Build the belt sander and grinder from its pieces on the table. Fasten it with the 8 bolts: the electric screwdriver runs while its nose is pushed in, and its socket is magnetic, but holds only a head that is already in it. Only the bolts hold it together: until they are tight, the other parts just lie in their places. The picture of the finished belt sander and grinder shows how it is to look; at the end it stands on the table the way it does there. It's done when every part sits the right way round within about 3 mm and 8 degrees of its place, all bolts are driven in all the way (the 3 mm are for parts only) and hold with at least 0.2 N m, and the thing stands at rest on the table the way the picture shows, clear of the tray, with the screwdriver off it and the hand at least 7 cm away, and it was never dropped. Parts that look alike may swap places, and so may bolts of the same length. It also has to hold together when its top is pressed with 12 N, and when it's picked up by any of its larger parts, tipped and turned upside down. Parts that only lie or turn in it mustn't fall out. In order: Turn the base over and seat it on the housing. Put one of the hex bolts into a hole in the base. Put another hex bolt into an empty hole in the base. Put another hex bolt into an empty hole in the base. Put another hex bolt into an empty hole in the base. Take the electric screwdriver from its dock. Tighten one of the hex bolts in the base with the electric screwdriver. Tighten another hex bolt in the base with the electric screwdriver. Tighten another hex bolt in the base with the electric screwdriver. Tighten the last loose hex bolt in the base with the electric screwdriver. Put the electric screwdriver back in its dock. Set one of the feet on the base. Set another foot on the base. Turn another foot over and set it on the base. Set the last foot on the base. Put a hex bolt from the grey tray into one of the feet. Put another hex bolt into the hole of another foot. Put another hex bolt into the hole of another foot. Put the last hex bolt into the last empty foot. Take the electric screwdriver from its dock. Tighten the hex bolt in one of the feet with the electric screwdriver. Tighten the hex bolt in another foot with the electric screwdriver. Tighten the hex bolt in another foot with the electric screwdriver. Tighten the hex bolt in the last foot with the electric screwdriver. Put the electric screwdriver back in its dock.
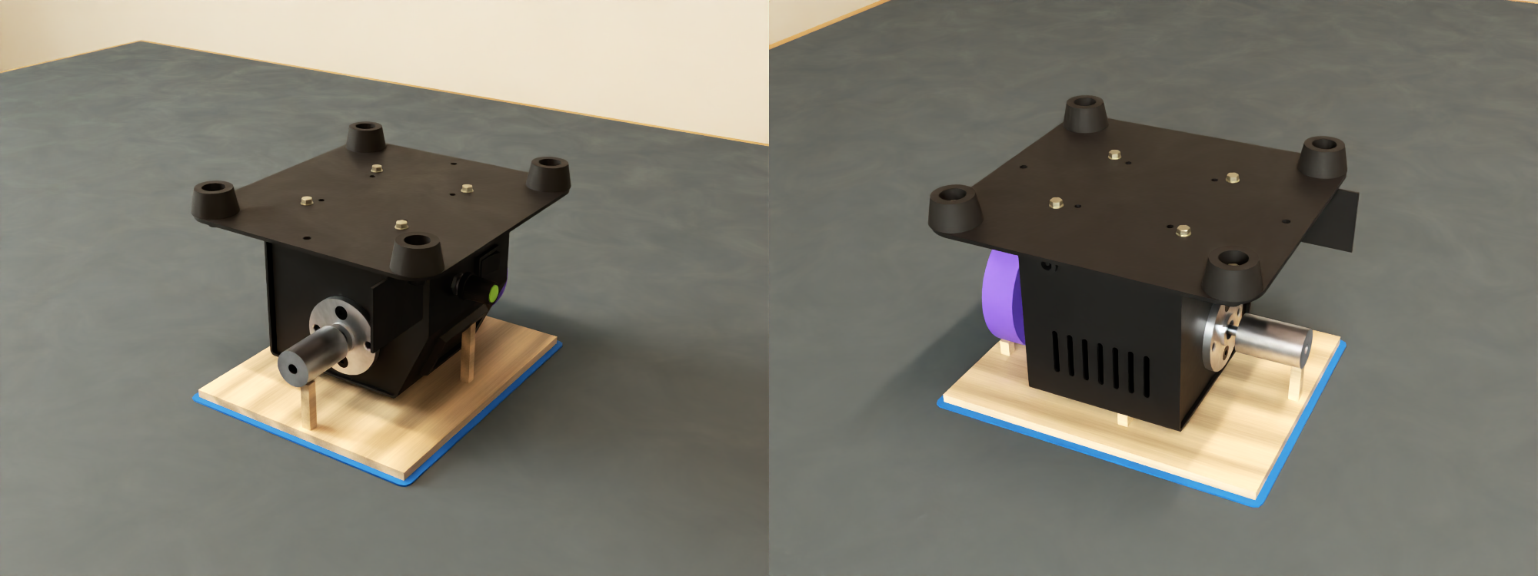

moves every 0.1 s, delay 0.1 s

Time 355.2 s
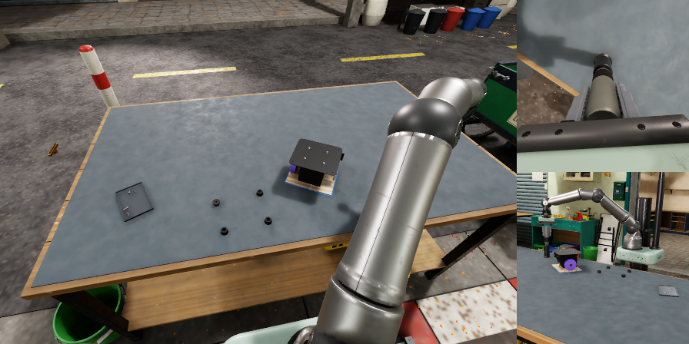C546 R630638392499600500557501582036e567563330

R500502500
hold
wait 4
R500500500500500500500
hold
R500501500500500500526
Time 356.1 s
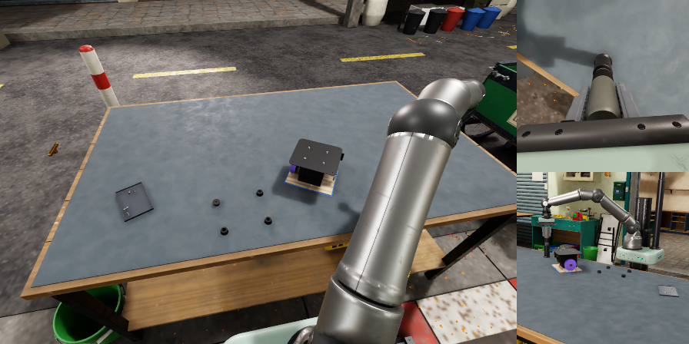C546 R630639393499600499557501582036e567563331

hold
hold
hold
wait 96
R501493500
R501483499
